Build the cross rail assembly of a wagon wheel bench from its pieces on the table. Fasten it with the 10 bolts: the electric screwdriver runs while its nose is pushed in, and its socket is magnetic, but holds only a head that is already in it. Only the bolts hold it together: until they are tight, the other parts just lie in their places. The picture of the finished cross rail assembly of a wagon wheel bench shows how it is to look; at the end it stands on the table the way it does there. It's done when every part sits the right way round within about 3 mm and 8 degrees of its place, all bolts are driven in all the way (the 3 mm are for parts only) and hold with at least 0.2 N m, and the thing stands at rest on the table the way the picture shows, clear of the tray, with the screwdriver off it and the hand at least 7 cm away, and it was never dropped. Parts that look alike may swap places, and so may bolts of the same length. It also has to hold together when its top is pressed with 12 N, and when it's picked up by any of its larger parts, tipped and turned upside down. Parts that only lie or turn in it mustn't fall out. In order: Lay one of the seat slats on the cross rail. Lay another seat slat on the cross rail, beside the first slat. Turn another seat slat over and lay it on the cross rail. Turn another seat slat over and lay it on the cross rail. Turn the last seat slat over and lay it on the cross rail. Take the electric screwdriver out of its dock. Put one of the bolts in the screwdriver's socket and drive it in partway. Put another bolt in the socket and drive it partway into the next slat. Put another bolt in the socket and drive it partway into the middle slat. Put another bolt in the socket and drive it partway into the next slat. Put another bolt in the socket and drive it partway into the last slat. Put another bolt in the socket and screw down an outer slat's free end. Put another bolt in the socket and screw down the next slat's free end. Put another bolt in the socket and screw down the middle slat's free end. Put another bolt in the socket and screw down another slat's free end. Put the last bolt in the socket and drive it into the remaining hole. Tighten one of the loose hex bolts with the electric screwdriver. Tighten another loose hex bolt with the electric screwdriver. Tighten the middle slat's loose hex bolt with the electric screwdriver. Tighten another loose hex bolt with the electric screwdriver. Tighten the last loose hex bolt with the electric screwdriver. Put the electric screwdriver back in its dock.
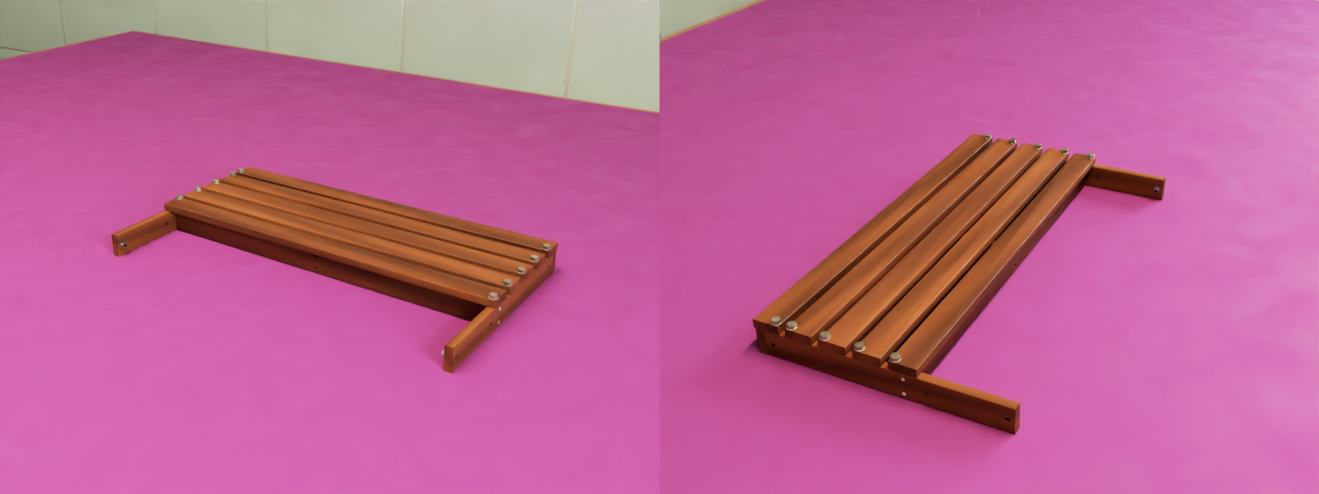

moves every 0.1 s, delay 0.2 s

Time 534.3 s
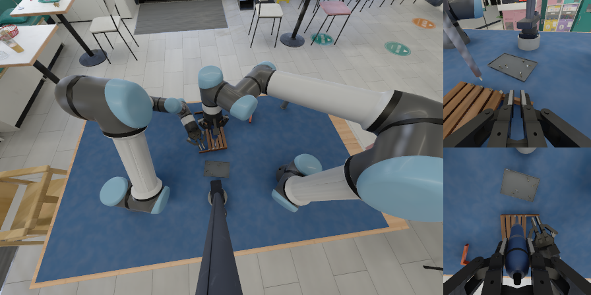C565 R494651347499600500402499482030 L470701345545547424412508453011

R515506504 L501506499
R507507502 L501506500
R503506501 L501505500
hold
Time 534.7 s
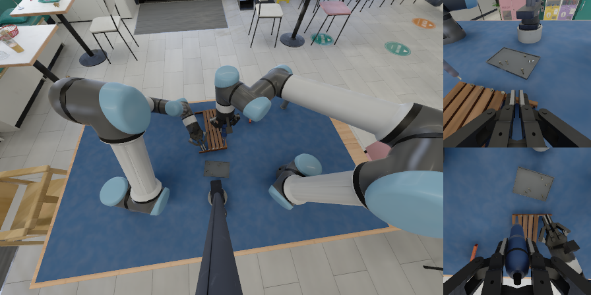C565 R503654349500600500402500482030 L471703345543552426411509454005

hold
hold
hold
hold
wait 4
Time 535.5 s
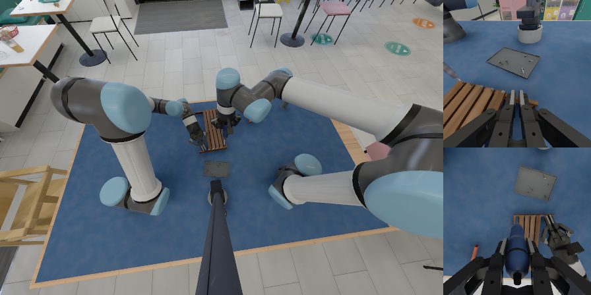C565 R503655349500600500402500482030 L471703345543552426411508454005

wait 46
R500500500
R499502500
R499503500
R499502500
R499501500
R500501500
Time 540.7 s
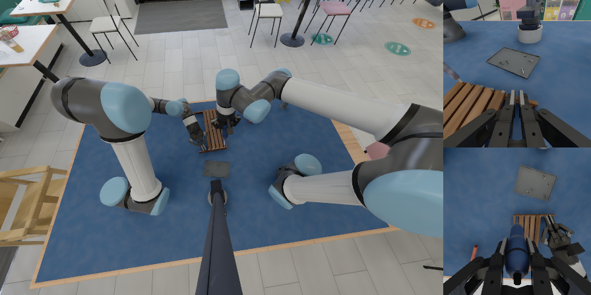C565 R503656349500600500402500482030 L471703345543552426411508454005

hold
hold
hold
hold
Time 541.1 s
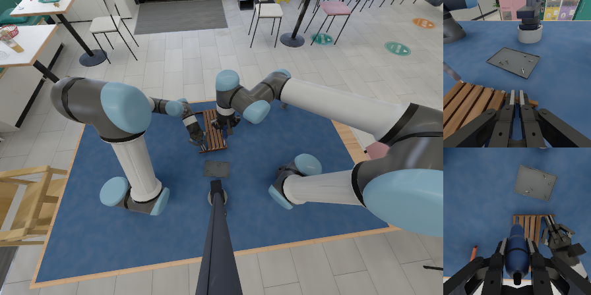C565 R503656349500600500402500482030 L471703345543552426411508454005

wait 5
R500500500
R500501500
R500501500
R500501500
hold
R500501500
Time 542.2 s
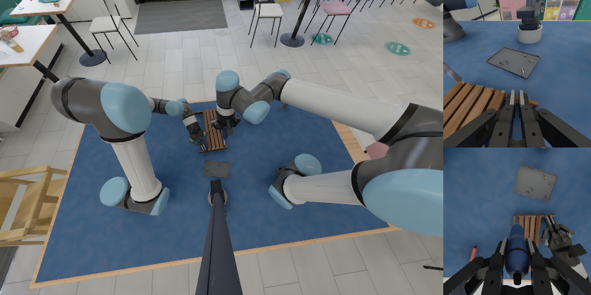C565 R503657349500600500402500482030 L471703345543552426411508454005

hold
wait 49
R500500500
R499501500
R499502500
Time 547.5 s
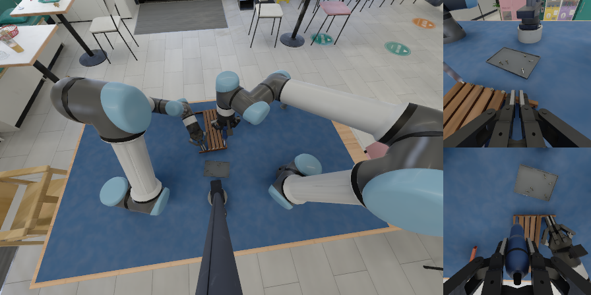C565 R503658349500600500402500482030 L471703345543552426411508454005

R500502500
hold
R500500500
R500500500
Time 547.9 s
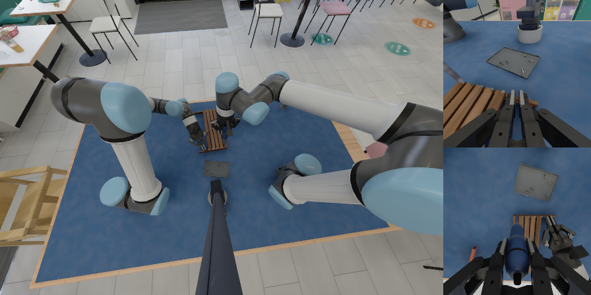C565 R502659349500600500402500482030 L471703345543552426411508454005

hold
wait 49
R501500500
R501500499
R501500499
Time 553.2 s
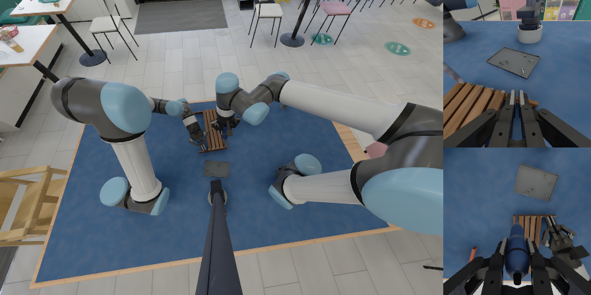C565 R502659349500600500402500482030 L471703345543552426411508454005

R501500499
R501500499
R501500499
hold
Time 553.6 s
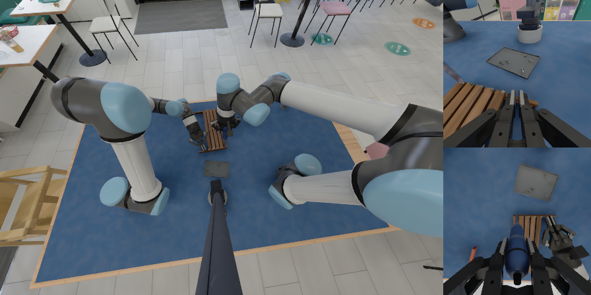C565 R503659349499600500402500482030 L471703345543552426411508454005

R500500501
R499501501
R499501501
hold
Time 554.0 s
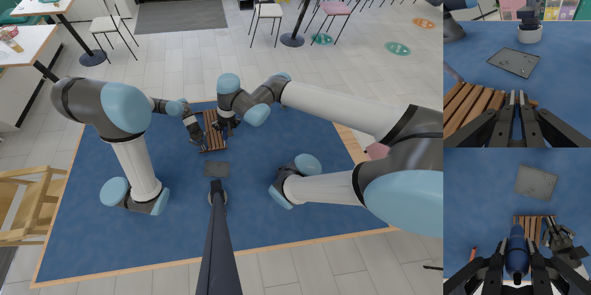C565 R503659349500600500402500482030 L471703345543552426411508454005

hold
hold
hold
hold
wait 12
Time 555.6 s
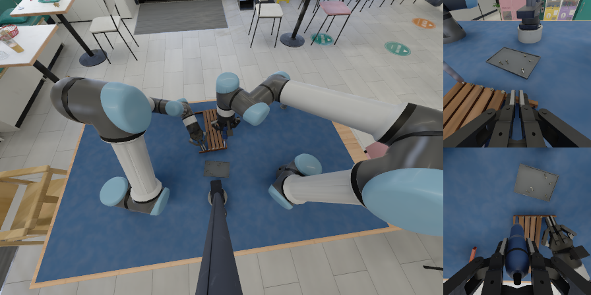C565 R503659349500600500402500482030 L471703345543552426411508454005

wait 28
R500502500
R500503500
R500504500
R500504500
R500504500
hold
hold
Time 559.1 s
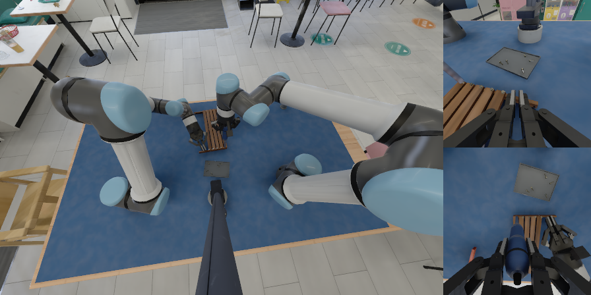C565 R503659349500600500402500482030 L471703345543552426411508454005

hold
hold
hold
hold
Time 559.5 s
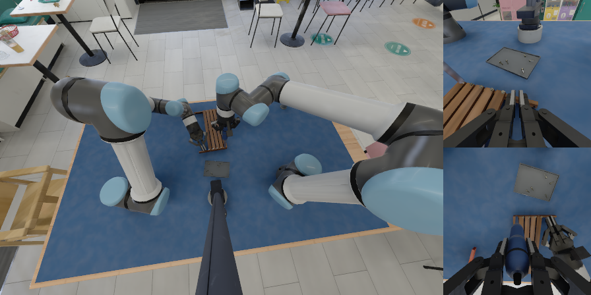C565 R502659349500600500402500482030 L471703345543552426411508454005

hold
hold
hold
hold
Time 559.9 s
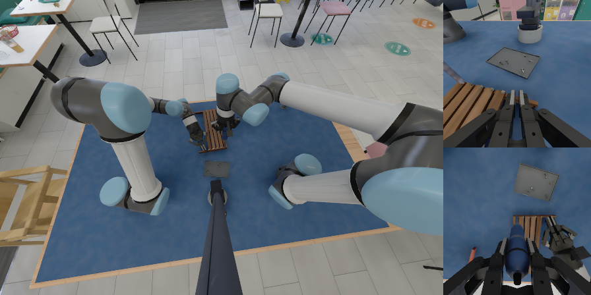C565 R503659349500600500402500482030 L471703345543552426411508454005

hold
hold
hold
hold
